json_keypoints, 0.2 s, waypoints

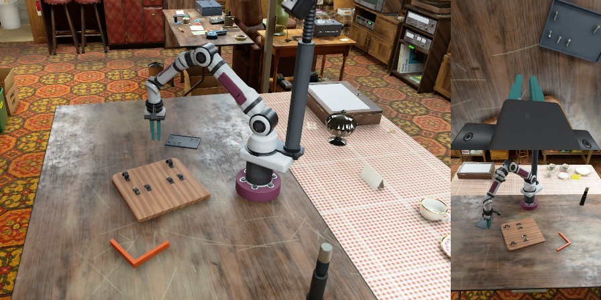R 13 -478 80, -7 -8 -99, -52 85 -3, 12. Camera 1142 506 932, -74 -42 -52, -51 86 3
{"arm": {"points": [21.4, -468.5, 199.4, 21.5, -491.9, 80.6, 4.6, -464.1, 79.6]}}

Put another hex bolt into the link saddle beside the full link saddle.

{"arm": {"points": [-32.9, -470.3, 189.9, -31.5, -489.3, 70.3, -46.0, -460.5, 69.9]}}
